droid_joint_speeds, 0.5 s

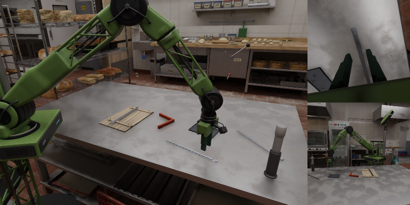R joints 11 51 94 0 36 -143, 912 -167 52, -1 0 -100, -74 -67 0, 37. Torso joints 622. Base. Camera 590 -918 601, 11 92 -38, 99 -13 -3

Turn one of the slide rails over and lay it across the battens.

[-0.03, 0.03, 0.10, 0.00, -0.12, 0.03, 0.81, 0.000, 0.000, 0.000, 0.000]
